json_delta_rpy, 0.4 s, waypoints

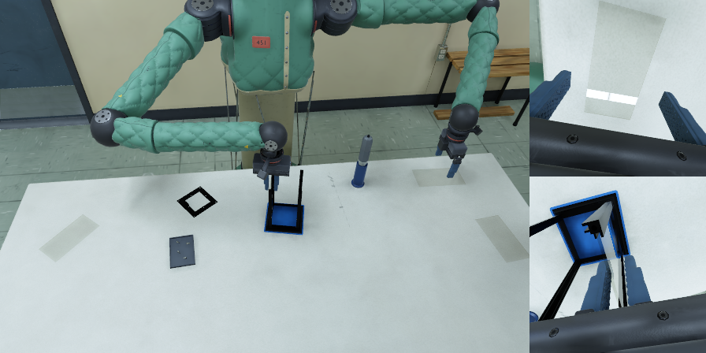R 642 -49 146, 0 0 -100, -19 -98 0, 18. L 518 596 71, 0 1 -100, 100 -2 0, 105. Base. Camera 1534 -140 1114, -69 5 -72, 8 100 -1

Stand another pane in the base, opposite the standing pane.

{"right": {"position": {"x": 0.1, "y": 0.1, "z": 12.7}}, "left": {"position": {"x": 0.2, "y": 0.0, "z": 0.0}}, "base": {"forward": 0.0, "left": -0.2, "turn_left": 0.0}}
